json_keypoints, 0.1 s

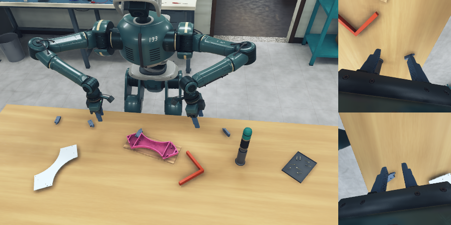R 356 -199 100, 0 1 -100, 99 16 0, 33. L 400 304 172, 4 25 -97, -98 17 1, 63. Base. Camera 1278 315 1123, -69 -12 -72, -13 99 -4
{"right": {"points": [355.7, -199.6, 219.6, 329.8, -202.7, 99.5, 382.2, -194.5, 99.7]}, "left": {"points": [395.6, 273.9, 288.0, 359.0, 311.6, 172.3, 441.2, 297.1, 171.7]}, "base": [0.0, 0.0, 0.000]}

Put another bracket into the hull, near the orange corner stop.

{"right": {"points": [353.0, -222.2, 217.0, 329.8, -236.2, 96.8, 378.1, -207.8, 97.2]}, "left": {"points": [395.6, 273.6, 287.9, 359.0, 311.5, 172.2, 441.2, 297.0, 171.6]}}
